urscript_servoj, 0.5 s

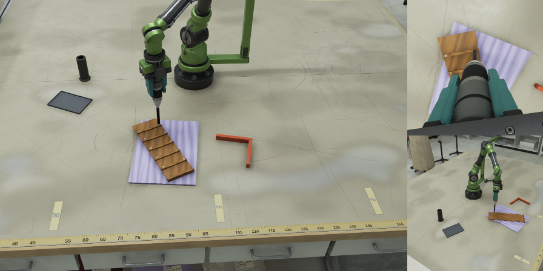R joints -41 20 -77 111 -1 78 -92, 318 -149 185, 0 0 -100, -43 90 0, 37. Camera 1506 -97 1079, -73 7 -68, 8 100 2
servoj([-0.7076, 0.3512, -1.3472, 1.9350, -0.0159, 1.3601, -1.6115])
rq_move(156)

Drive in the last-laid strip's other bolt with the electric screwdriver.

servoj([-0.6895, 0.3616, -1.3298, 1.9487, 0.0044, 1.3360, -1.6139])
rq_move(255)
